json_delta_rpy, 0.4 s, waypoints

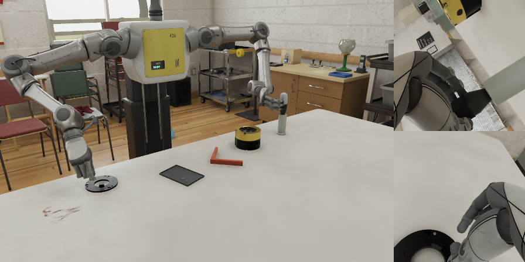R 448 -486 51, 8 23 -97, 95 -32 0, 7, tips 17 34 122, 18 67 124, 7 47 80, -11 43 71. L 455 458 149, 93 34 -12, -33 94 4, 27, tips 15 -29 134, 26 -73 135, 7 -73 135, -11 -72 131. Base. Camera 1480 -739 583, -78 52 -35, 56 83 -2

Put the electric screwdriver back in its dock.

{"right": {"position": {"x": -0.7, "y": -0.3, "z": -1.1}, "thumb": {"thumb_x": 0.5, "thumb_y": 1.4, "thumb_z": 0.0}, "index": {"index_x": 0.6, "index_y": -0.4, "index_z": 0.0}, "middle": {"middle_x": 0.0, "middle_y": 0.3, "middle_z": 0.1}, "ring": {"ring_x": 0.0, "ring_y": 0.0, "ring_z": -0.1}}, "left": {"position": {"x": 0.0, "y": 0.0, "z": -2.0}, "rotation": {"roll": 0.3, "pitch": 0.4, "yaw": -0.2}, "grip": 0.12, "thumb": {"thumb_x": -2.0, "thumb_y": -28.9, "thumb_z": -10.9}, "index": {"index_x": -2.0, "index_y": 14.4, "index_z": -4.3}, "middle": {"middle_x": -0.4, "middle_y": 7.5, "middle_z": -2.5}, "ring": {"ring_x": 0.1, "ring_y": 5.5, "ring_z": -1.7}}, "base": {"forward": 0.0, "left": 0.2, "turn_left": 0.0}}
